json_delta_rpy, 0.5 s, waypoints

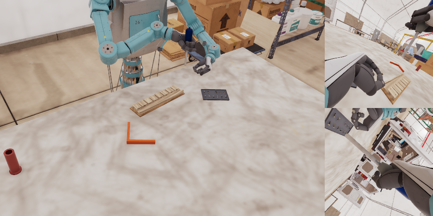R 543 29 314, 99 -11 -6, 11 99 -3, 0, tips 37 65 102, 19 34 73, 5 33 72. L 472 121 105, -17 -92 -34, -97 22 -10, 0, tips 18 -39 107, 19 -51 108, 6 -43 70. Base. Camera 1548 -922 1060, -61 47 -64, 57 82 6

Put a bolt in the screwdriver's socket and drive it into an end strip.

{"right": {"position": {"x": -0.4, "y": 0.8, "z": -0.1}, "rotation": {"roll": 0.3, "pitch": 0.2, "yaw": -0.7}, "thumb": {"thumb_x": -2.1, "thumb_y": 6.0, "thumb_z": -3.7}, "index": {"index_x": 2.9, "index_y": 12.1, "index_z": -19.9}, "middle": {"middle_x": 0.0, "middle_y": 10.0, "middle_z": -18.0}}, "left": {"position": {"x": -16.4, "y": 11.5, "z": -50.0}, "rotation": {"roll": 41.8, "pitch": -7.6, "yaw": -2.9}, "thumb": {"thumb_x": 0.9, "thumb_y": -1.6, "thumb_z": -0.5}, "index": {"index_x": 0.0, "index_y": 1.6, "index_z": -0.5}, "middle": {"middle_x": -0.1, "middle_y": -0.2, "middle_z": -0.5}}, "base": {"forward": 0.0, "left": -0.1, "turn_left": 0.0}}
